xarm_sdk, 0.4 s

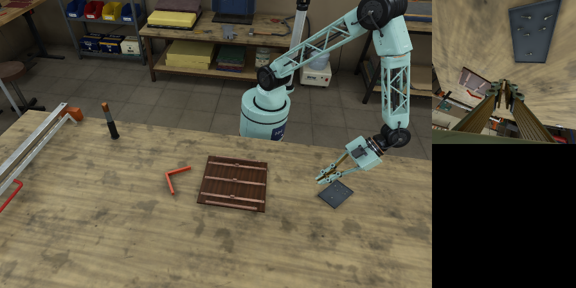R 585 -254 110, -36 -62 -70, 93 -33 -19, 7. Base. Camera 912 -1122 1120, -56 45 -70, 63 78 0
arm.set_servo_cartesian([584.7, -253.9, 110.3, -165.1, 43.5, 80.9])
arm.set_gripper_position(32)
base.move(0.0, 0.0, 0.0)

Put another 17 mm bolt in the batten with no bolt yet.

arm.set_servo_cartesian([519.3, -276.1, 120.2, -163.9, 28.8, 91.6])
arm.set_gripper_position(37)
base.move(0.1, 0.1, 0.0)
